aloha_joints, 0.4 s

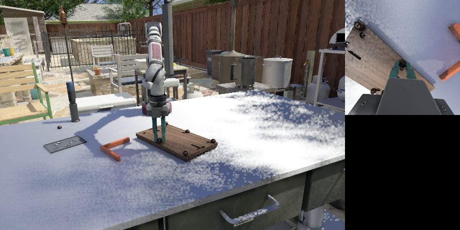R joints 19 54 75 -16 60 -1, 468 -159 46, -1 0 -100, -55 -83 0, 19. Camera 1343 -471 444, -88 37 -31, 40 92 -3
[0.327, 0.941, 1.312, -0.283, 1.048, -0.021, 0.24]

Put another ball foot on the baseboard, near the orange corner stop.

[0.326, 0.955, 1.311, -0.278, 1.030, -0.015, 0.20]
